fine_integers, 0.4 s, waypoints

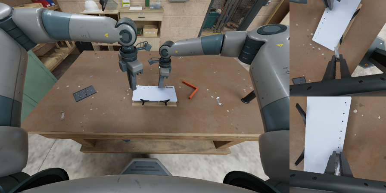R 651 -100 63, 0 3 -100, 100 0 0, 13. L 512 72 185, 0 1 -100, -81 -59 -1, 13. Base. Camera 133 1 560, 64 1 -77, 2 -100 0
65065,-9989,6313,-22077,-22061,-347,1315,51198,7168,18465,-27974,14146,-26,1302,0,0,0

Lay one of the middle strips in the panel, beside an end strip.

65040,-9998,5802,-22077,-22063,-345,2715,51188,7154,18474,-27975,14146,-20,974,0,-13,-4
